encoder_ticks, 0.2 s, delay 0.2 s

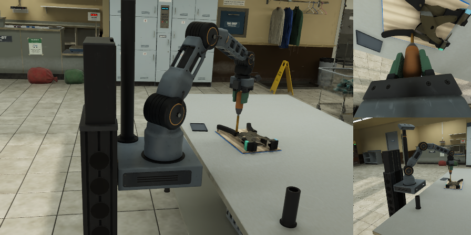R joints -38 30 85 1 65 5, 461 311 195, 1 0 -100, 54 -84 0, 34. Torso joints 430. Base. Camera -151 -1150 567, 20 93 -29, 98 -20 5
1620,2384,3013,2054,2792,2102,34,430,0,0,2048

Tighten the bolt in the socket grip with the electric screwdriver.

1621,2384,3010,2056,2800,2100,24,430,0,0,2048
